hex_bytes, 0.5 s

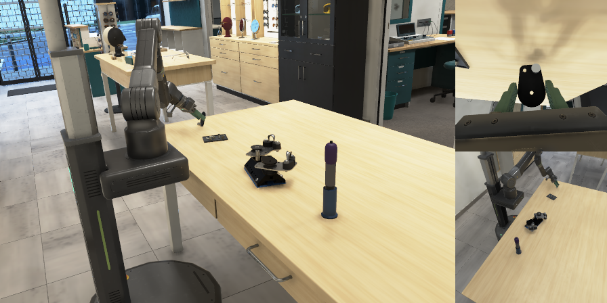R -175 556 2008, 65 72 25, -49 15 86, 50. Base. Camera 619, -2 35 94, 100 7 0

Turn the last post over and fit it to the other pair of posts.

81F80D8008B84169C8A3B800800800
